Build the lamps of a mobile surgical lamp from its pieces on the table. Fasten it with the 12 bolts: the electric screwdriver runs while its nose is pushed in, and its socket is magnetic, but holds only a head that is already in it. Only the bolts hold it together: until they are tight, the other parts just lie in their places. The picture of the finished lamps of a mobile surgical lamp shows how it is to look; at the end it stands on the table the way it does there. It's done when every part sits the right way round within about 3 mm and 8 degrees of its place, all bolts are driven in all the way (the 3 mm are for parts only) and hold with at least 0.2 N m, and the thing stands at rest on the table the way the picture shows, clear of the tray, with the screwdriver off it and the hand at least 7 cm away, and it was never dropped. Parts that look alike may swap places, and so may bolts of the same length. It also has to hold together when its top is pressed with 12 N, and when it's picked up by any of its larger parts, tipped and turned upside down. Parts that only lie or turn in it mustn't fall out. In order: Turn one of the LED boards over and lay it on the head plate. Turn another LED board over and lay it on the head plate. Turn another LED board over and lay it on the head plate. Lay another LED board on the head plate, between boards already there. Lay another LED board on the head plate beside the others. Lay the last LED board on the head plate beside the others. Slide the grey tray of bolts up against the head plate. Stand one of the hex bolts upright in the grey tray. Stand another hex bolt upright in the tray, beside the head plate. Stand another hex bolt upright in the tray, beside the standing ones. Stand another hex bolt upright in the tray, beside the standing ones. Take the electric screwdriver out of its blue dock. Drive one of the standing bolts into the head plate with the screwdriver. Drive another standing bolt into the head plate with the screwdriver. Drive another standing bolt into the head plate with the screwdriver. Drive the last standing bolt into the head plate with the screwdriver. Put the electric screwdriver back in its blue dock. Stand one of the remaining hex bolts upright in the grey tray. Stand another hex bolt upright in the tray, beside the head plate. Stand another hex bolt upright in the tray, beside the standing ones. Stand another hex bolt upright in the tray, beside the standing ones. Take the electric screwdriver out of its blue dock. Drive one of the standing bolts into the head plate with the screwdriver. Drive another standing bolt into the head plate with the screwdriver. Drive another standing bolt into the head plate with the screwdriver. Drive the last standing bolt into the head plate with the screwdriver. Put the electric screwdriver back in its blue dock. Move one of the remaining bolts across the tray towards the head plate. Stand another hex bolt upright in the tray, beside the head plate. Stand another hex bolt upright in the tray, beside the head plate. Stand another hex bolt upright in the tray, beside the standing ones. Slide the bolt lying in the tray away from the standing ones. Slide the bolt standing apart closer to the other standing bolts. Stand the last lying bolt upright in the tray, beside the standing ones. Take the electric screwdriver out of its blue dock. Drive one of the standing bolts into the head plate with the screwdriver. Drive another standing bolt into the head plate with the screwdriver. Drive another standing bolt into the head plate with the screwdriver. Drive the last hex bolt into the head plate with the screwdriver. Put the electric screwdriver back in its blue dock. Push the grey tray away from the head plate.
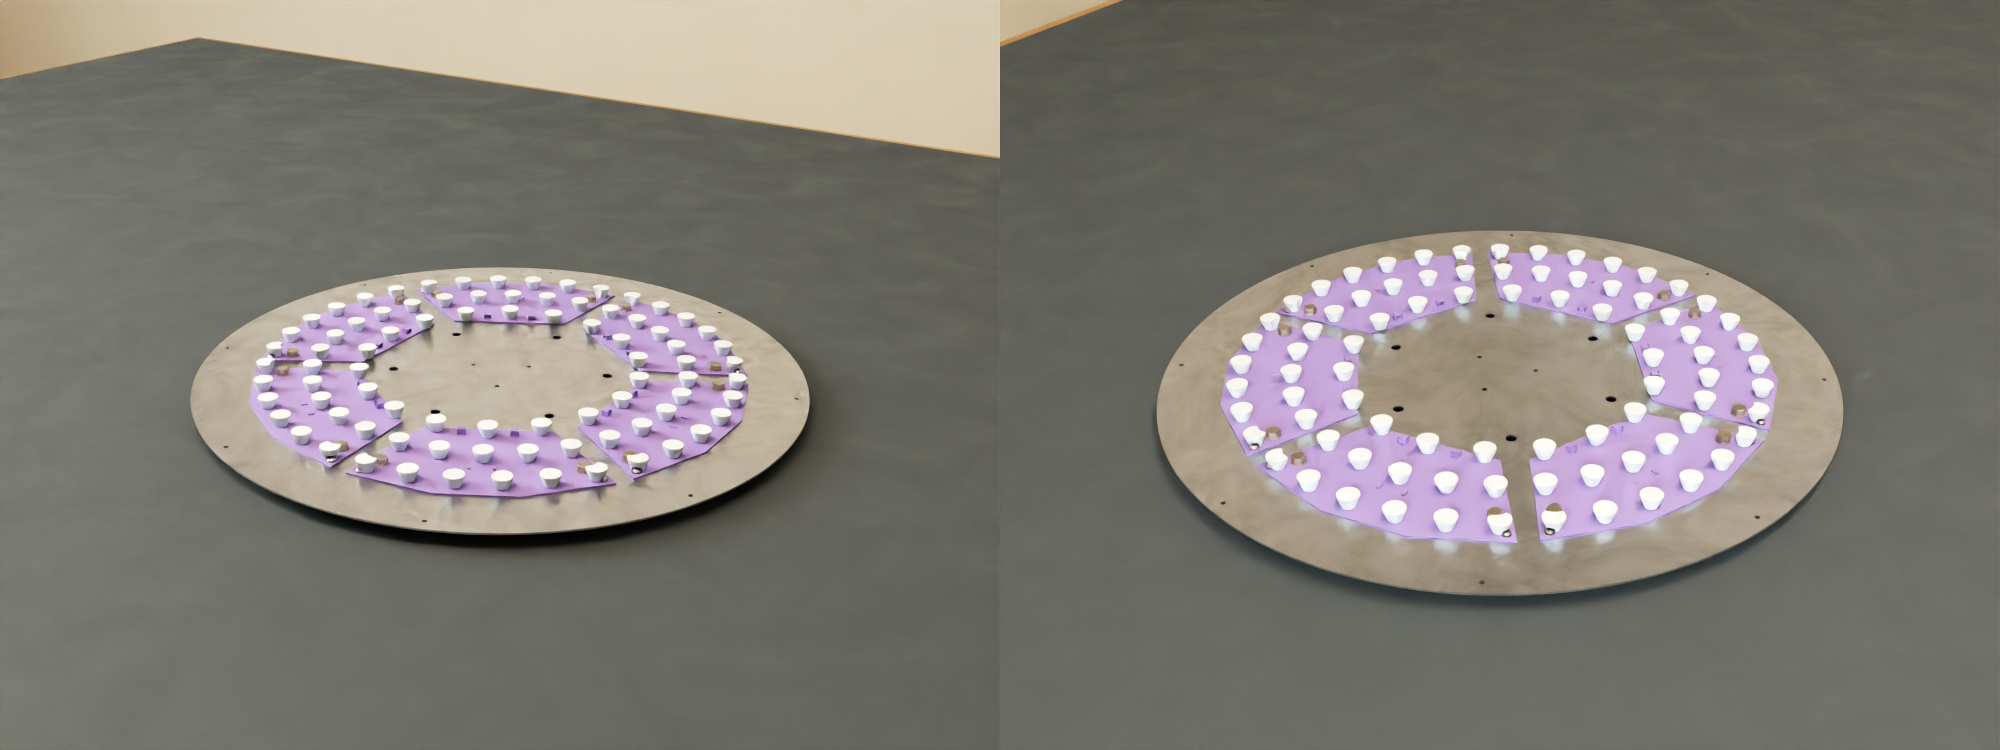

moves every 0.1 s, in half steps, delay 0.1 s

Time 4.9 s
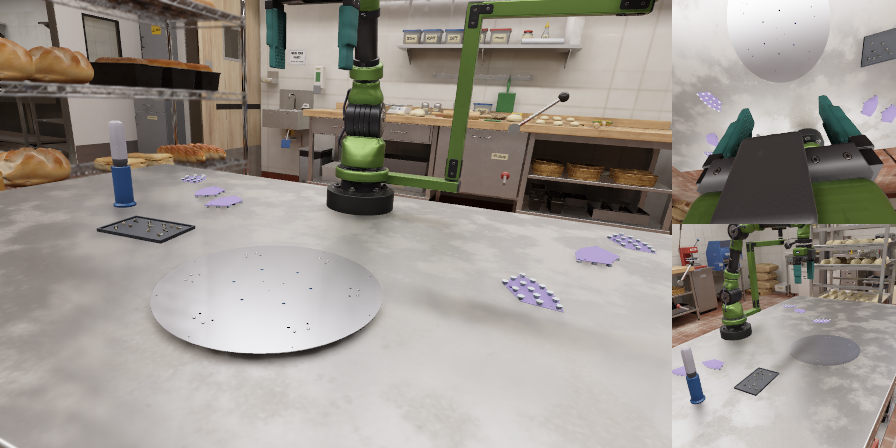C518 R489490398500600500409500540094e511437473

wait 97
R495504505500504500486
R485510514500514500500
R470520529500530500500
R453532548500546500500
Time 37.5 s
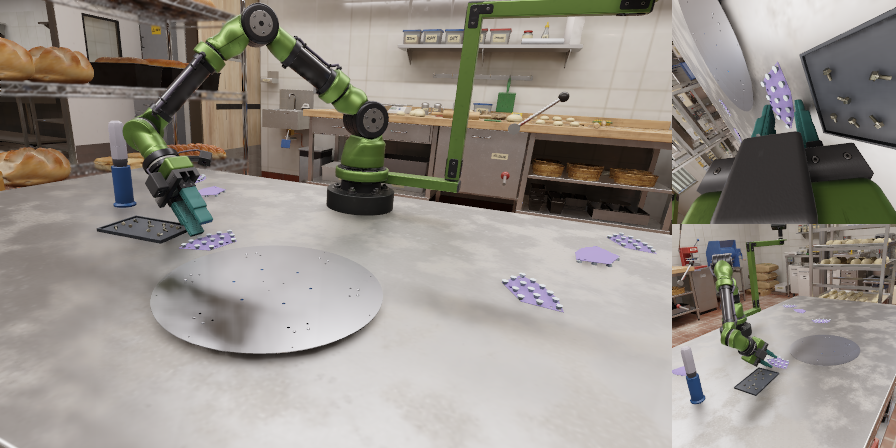C518 R440560426557572460442570542034e459466472

R512496491526500536500
R512498493530498544519
R515498488531498546500
R516502490533500545513
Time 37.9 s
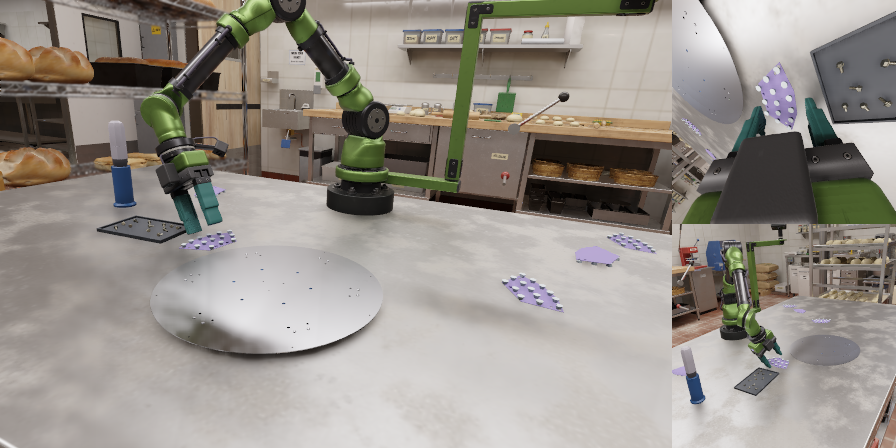C518 R442560425534591476426542552065e473455465

R516504491529500540500
R512506493524500535500
R507504494516500523500
R503502497506500509500
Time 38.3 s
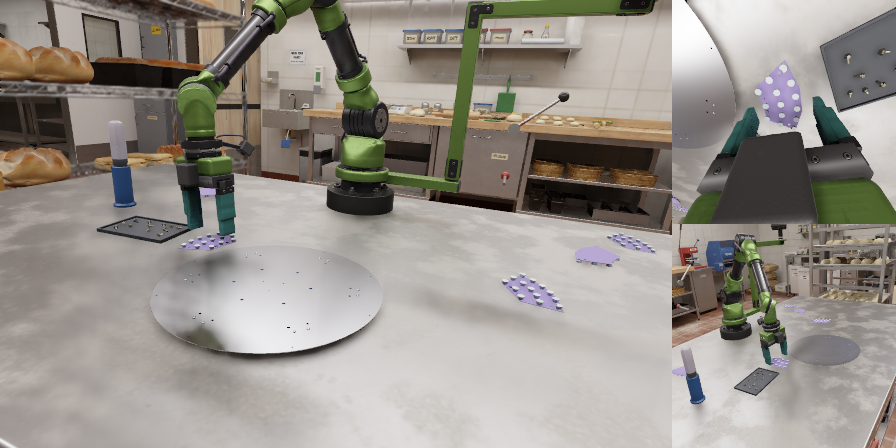C518 R445561423504600496418506558078e489450457

hold
R502500499500500500500
hold
hold
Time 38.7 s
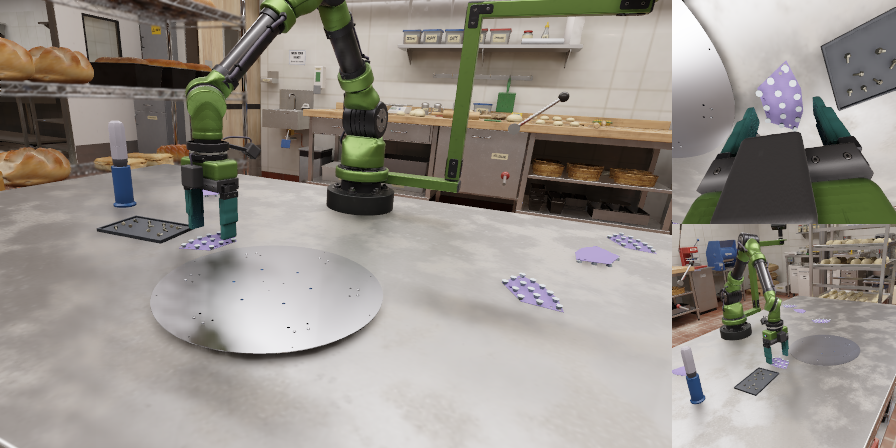C518 R445561422500600499418501558078e491450456

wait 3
R500504500
R499512498500502500500
R501518498
R501516498
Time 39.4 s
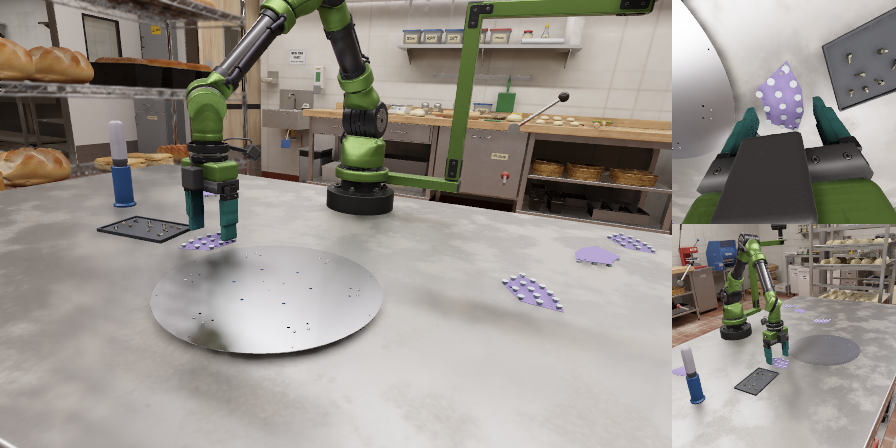C518 R445562422500600499419501558078e491450455

R501510498
hold
hold
R500500500502500499476
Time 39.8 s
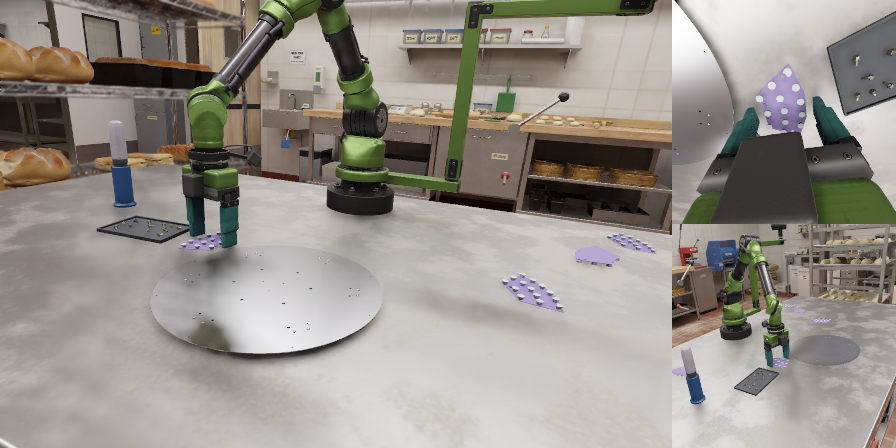C518 R445564422500600499419501558078e490452454

hold
hold
hold
hold
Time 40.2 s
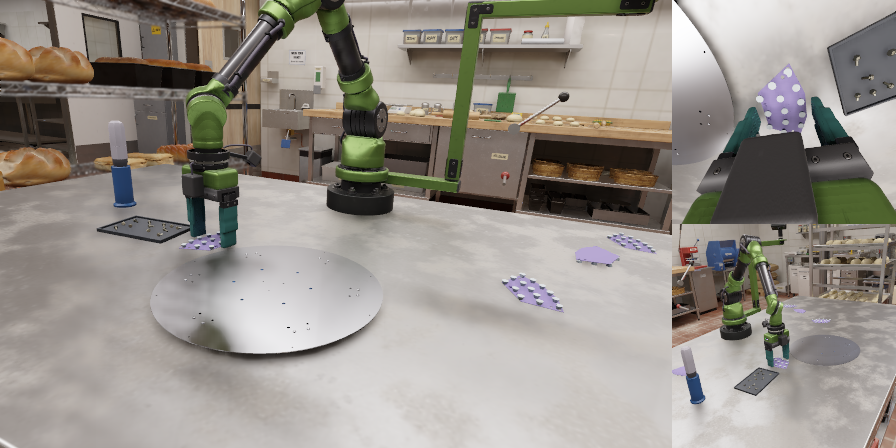C518 R445564422500600500419500558067e490452454

hold
R500500500500500500497
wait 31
R500496500
R502482499500502500500
R509464495500508500500
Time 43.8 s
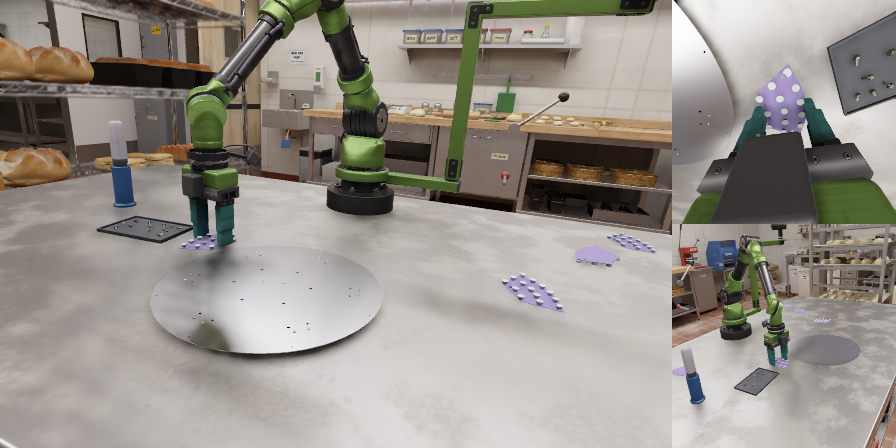C518 R445564422500600500419500558056e490452454

R534458479500530500500
R559464459500552500500
R580478450500566500500
R588490449500574500500
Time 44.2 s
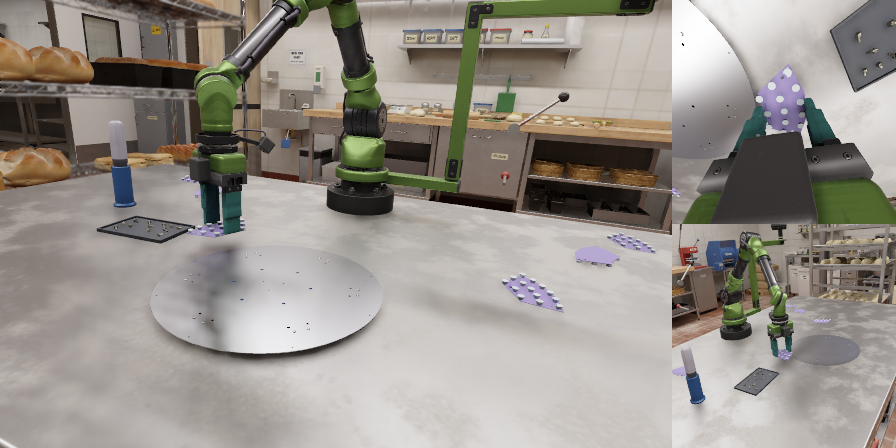C518 R452556417500600500433500574056e498448455

R590496449501576502500
R588498449500576500500
R577504454500568500500
R562512463500554500500
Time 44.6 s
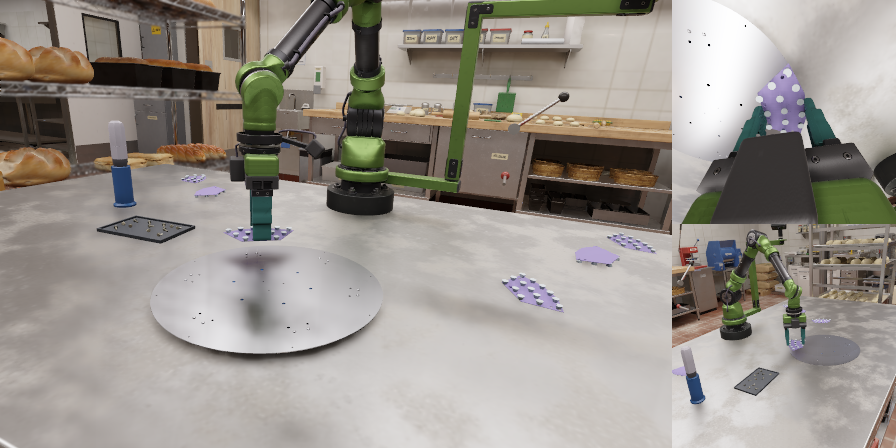C518 R472555406500600500483500598056e511448451

R540524479500532500500
R516530491500514500500
R504520499
R500506500499502498500
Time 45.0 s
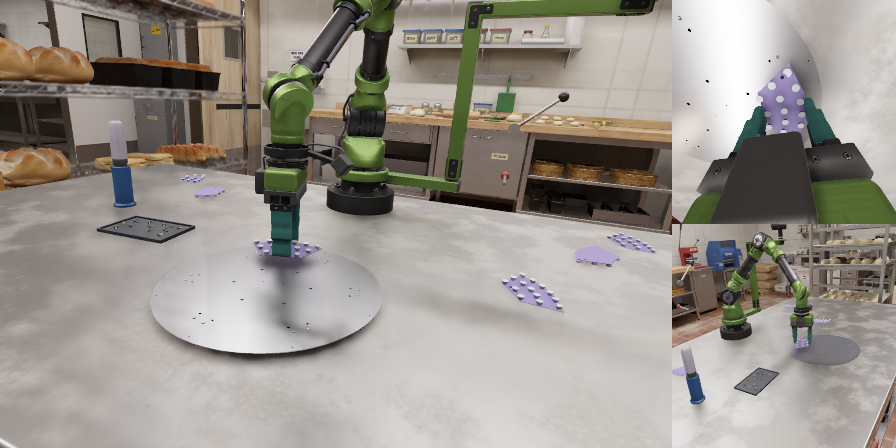C518 R481559401500600501510499600056e517451447

hold
hold
hold
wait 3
R501506498
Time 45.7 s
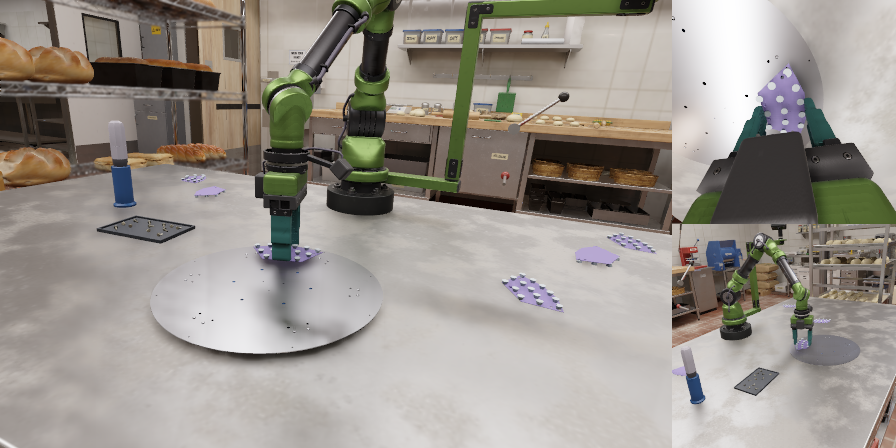C518 R481560401501600500511500599056e517451447

R501512498
R501512498
R499508498499498502500
hold
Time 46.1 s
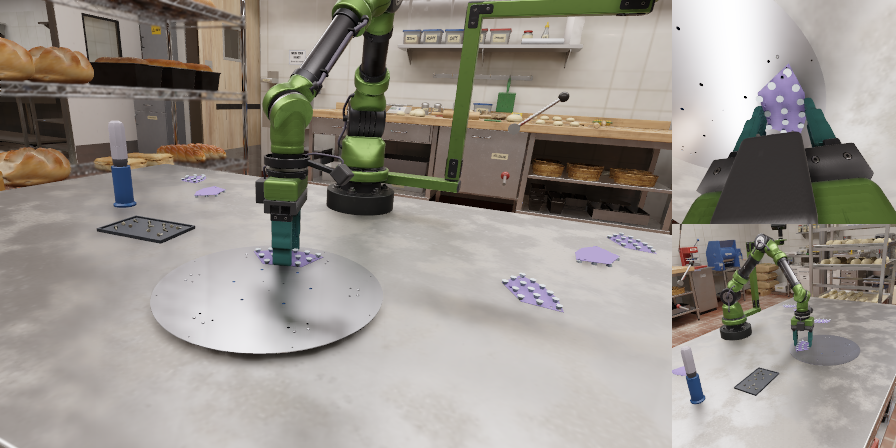C518 R481562400500600500511500599056e517452445

R500502500500500500500
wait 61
R499500498500500500511
hold
hold
hold
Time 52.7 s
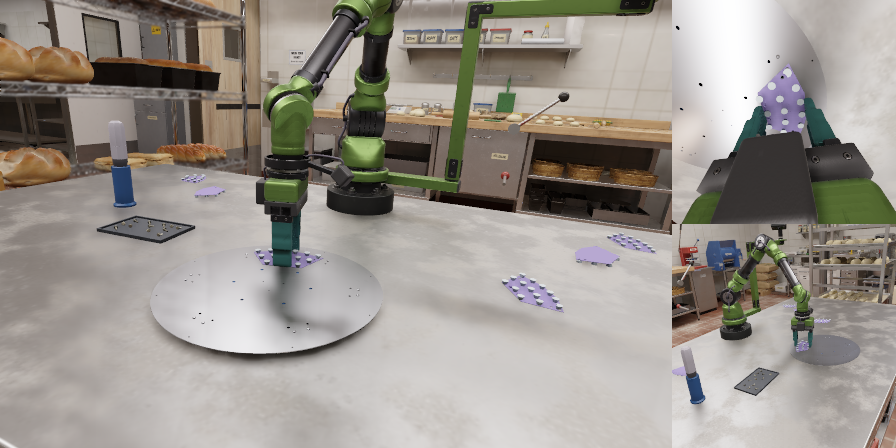C518 R481562400500600501511499599056e517452445

hold
hold
R501498502
R497482503
R489466507500504500513
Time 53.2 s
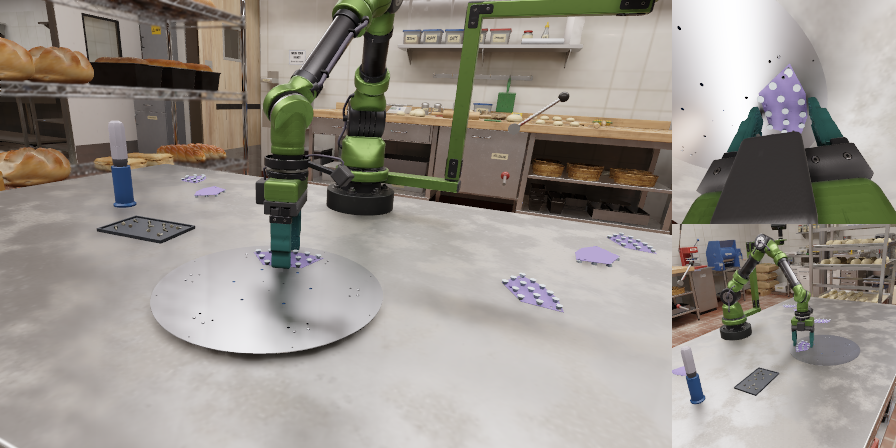C518 R481562400500600500511500599067e517452445

R468464529500514500500
R447474556500526500500
R430486573500532500500
R426494580500536500500
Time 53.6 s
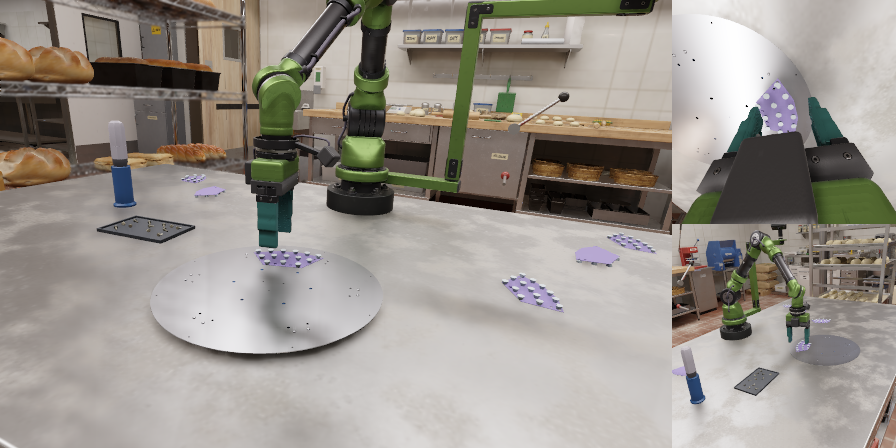C518 R473555409500600500524500597077e514447452

R430498585500538500500e477490516
R432498587500538500500
R435498590500538500500
R438498593500540500500
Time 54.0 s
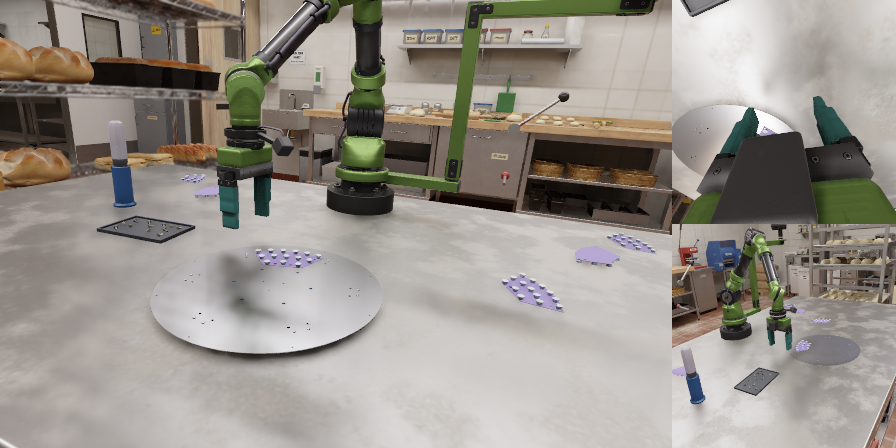C518 R459555425500600500547500588080e509446455

R440498593502542501500
R444498592502542501500
R446498591500542500500
R446498593500542500500
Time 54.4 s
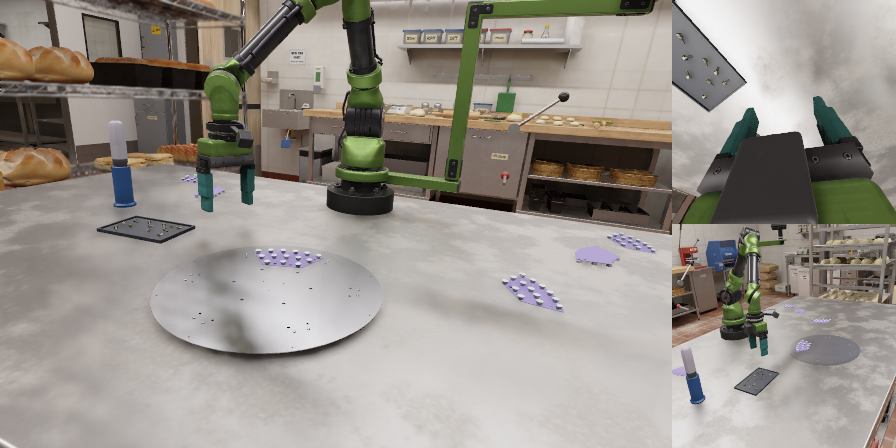C518 R446554445500600500572500570080e503445458

R447498595502542499500
R449498596500542500500
R451498596501542502500
R452500598502540501500
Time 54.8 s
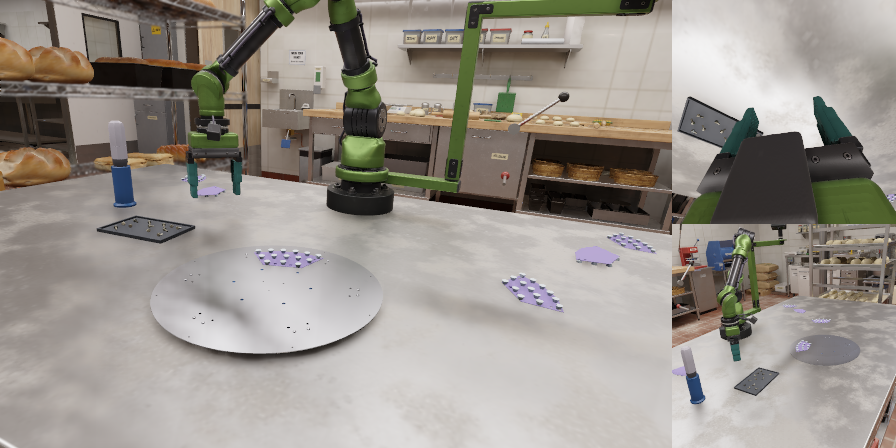C518 R433554468500600499592500539080e491446462

R454502599500540500500
R457502603500538500500
R463500603500538500500
R467498602501538502500
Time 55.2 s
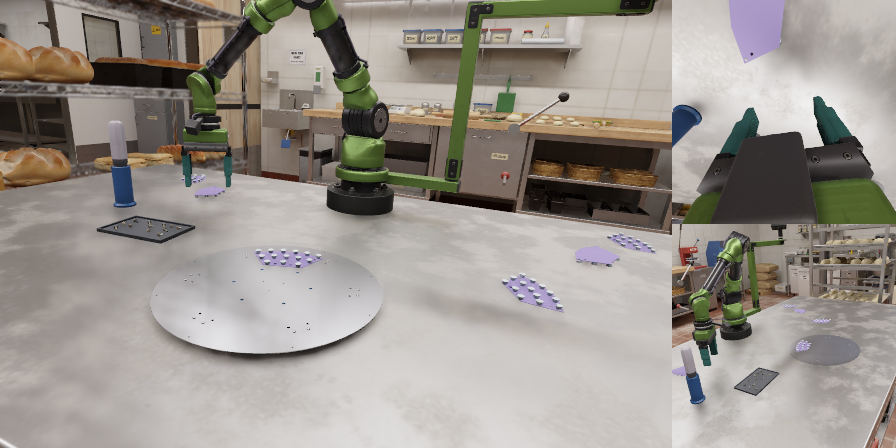C518 R425554488500600500599500514080e482450464

R474502596502534501500
R480512586502530499500
R488524557500520500500
R495530526
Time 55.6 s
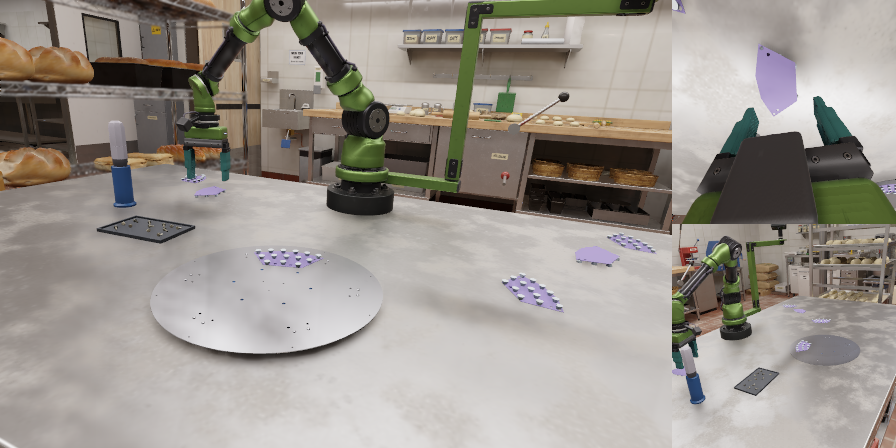C518 R418555510500600500599500486080e469456471

R498522507501502502500
hold
hold
hold
